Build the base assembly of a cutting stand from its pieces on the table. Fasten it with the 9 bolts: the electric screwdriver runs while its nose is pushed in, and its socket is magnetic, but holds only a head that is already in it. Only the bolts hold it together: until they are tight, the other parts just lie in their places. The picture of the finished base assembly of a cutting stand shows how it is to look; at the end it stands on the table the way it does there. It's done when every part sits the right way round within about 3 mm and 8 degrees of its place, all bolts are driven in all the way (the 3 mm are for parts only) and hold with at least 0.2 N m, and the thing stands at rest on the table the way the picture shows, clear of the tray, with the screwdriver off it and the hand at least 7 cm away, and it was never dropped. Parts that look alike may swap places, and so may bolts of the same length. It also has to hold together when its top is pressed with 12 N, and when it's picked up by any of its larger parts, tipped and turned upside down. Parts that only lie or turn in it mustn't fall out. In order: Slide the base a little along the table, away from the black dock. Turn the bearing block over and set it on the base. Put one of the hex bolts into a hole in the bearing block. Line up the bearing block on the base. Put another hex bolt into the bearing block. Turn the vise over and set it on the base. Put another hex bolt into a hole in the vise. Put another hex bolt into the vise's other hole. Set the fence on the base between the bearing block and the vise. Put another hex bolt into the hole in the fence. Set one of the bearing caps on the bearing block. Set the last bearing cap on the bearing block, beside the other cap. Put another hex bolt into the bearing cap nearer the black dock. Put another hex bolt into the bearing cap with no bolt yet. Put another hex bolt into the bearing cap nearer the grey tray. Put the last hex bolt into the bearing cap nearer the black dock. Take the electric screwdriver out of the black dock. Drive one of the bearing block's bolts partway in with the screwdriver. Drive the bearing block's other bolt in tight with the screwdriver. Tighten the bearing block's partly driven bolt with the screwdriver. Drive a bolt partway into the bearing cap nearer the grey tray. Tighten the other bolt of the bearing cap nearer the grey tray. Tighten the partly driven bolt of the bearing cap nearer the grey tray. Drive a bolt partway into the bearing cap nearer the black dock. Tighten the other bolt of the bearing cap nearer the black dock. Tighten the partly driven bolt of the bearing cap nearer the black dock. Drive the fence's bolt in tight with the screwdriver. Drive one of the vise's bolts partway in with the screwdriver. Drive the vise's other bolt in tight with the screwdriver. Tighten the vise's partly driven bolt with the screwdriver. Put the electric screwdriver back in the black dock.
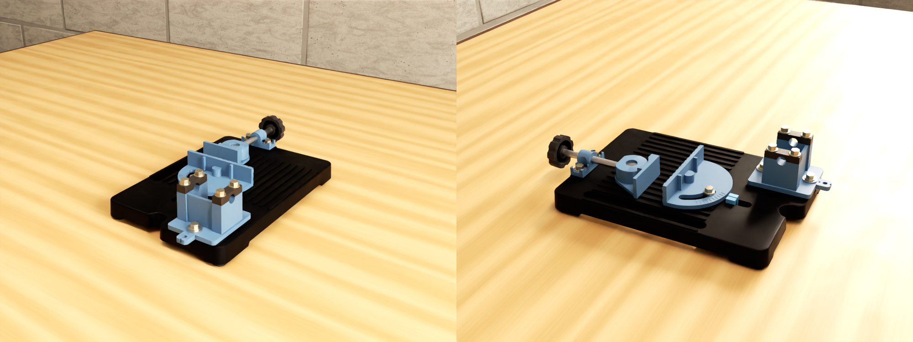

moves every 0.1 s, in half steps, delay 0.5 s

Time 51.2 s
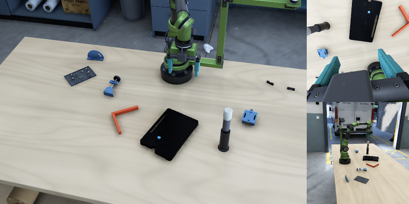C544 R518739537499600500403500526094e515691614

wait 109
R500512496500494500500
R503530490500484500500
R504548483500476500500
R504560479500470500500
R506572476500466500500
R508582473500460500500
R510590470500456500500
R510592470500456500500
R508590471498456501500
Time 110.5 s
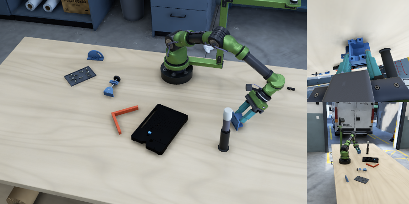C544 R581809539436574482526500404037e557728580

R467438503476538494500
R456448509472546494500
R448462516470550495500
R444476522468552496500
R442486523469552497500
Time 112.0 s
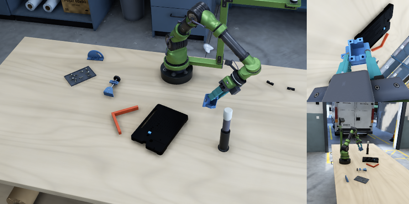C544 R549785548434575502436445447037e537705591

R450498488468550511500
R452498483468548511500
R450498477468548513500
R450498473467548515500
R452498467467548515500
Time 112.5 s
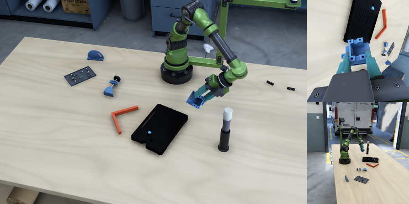C544 R534785548433574512426433501037e531702593

R455498464467548515500
R456498461467546515500
R456498455468546517500
R456498449467546520500
R457498446468544522500
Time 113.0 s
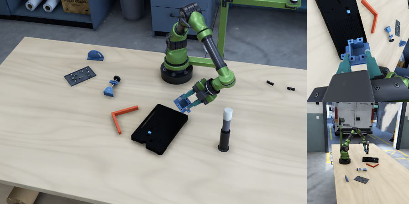C544 R519785541432571522451435558037e528705588

R457498446468544522500
R459504446468544522500
R458508444467544524500
R463520450470540523500
R469532461474536521500
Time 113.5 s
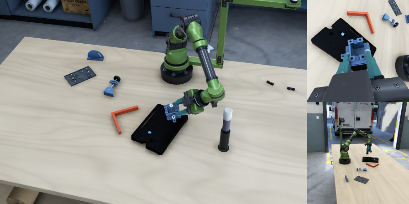C544 R508785530433568530490452587037e527710581

R478544472478528520500e490558465
R485552480483520516500
R492554490489514509500
R499554496492510507500
R500546500493508505500
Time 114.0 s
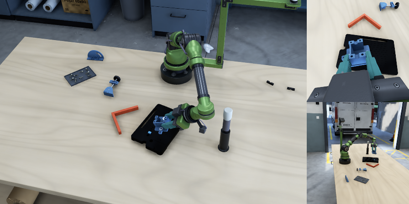C544 R497789515433564539539484591037e527729566

R500534500497506503500
R500518500499502503500
hold
R502498499500500500500
R500498500
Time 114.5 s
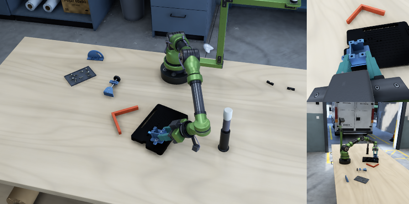C544 R494803512433562541551498586037e526739561

hold
hold
hold
hold
hold
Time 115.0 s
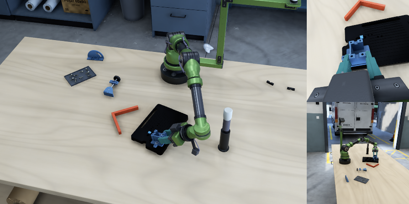C544 R495806512433562541553500585037e526742560

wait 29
R501500497504500505500
R505500496506500510500
R507502495507500512500
R507502495505500513500
R505502496505500513500
R505502496507500512500
R505502496507500512500
R505502496506500510500
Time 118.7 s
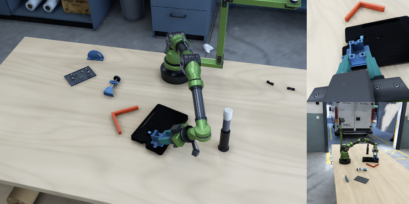C544 R495807512431558543553500585037e528747559

R505502496506500510500
R503504497506500509500
R502506499502500506500
R500504500
R500504500
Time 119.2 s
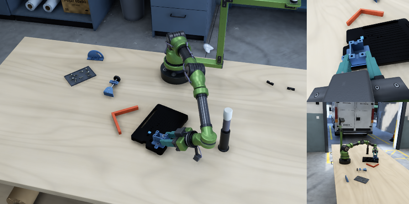C544 R496807510425547547553501585037e532759558

R500506500
R499506503
R501506502
hold
R500498500
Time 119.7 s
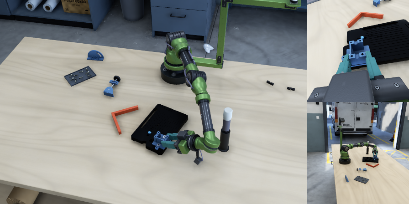C544 R497809510423542548553501585037e532766557

hold
hold
hold
hold
hold
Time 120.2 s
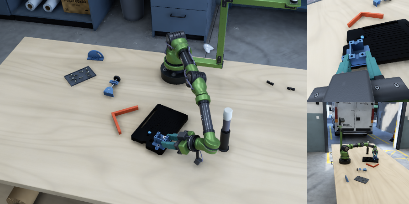C544 R497809510423541548553501585037e532766557

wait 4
R500500500500500500515
R500500500500500500512
hold
hold
R501502502
hold
hold
R500500500
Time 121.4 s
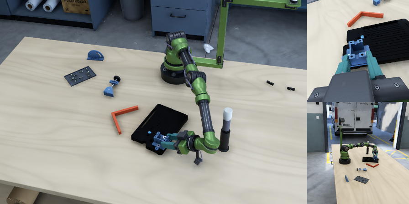C544 R497809510423542548553501585048e532766557

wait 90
R502498499
R505494496
R509492494
R505490496500502500500
R507490497e493538499
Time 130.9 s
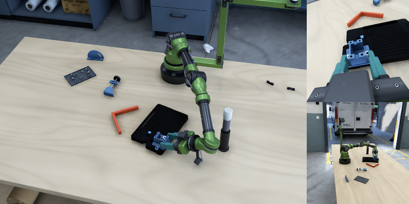C544 R497809510423542548553501585049e532765557

R511488496500500500540
R511482500497498497540e531472507
R498476512494502496540e550424512
R482484525491502495540
R472494533493502494540
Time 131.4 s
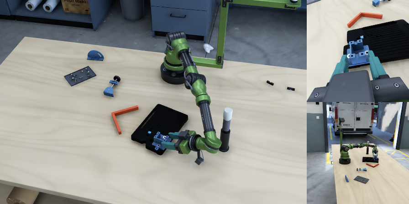C544 R499807509424542549554501584049e531771557

R471498535493502494540
R461494542491502493535
R448492558490504491500
R437490568487506490500
R432492573487506488500
